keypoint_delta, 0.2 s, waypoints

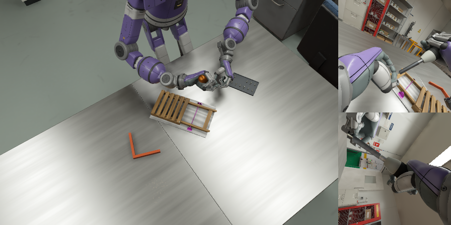R 174 871 546, 66 1 -75, 65 -51 57, 0, tips 35 62 103, 20 36 70, 5 36 69, -9 32 64. L 201 993 646, -67 42 -61, -64 8 76, 0, tips 18 -39 106, 19 -55 107, 7 -45 63, -10 -43 56. Base. Camera 1100, -3 89 45, 100 3 0

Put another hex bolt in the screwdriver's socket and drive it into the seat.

R486492496503503503503504503t499502499i502509486m500509488r498512490 L503487508505523513510523506t500504500i499495500m500501506r500502505 B500500500
